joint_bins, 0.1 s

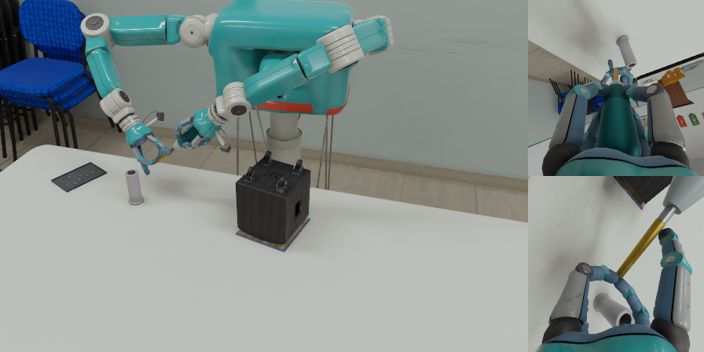R joints 16 91 -44 121 -63 28 -148, 361 -320 881, 31 64 -71, 91 -42 1, 0, tips 0 -5 112, 75 0 122, 0 6 111, -76 0 121. L joints 107 11 -103 84 -40 15 75, 374 -217 977, -7 -74 -67, 95 16 -28, 26, tips 0 20 122, 20 0 122, 0 -20 122, -21 0 122. Torso joints 456. Base. Camera 1589 264 1693, -82 -17 -55, -20 98 -1

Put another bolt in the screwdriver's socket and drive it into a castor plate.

128 128 128 128 128 128 128 0 128 128 128 128 128 128 128 128 128 128 128 128 129 127 127 128 133 127 136 23 128 128 128 128 128 128 128 128 128 128 128 128 128 128 128 128
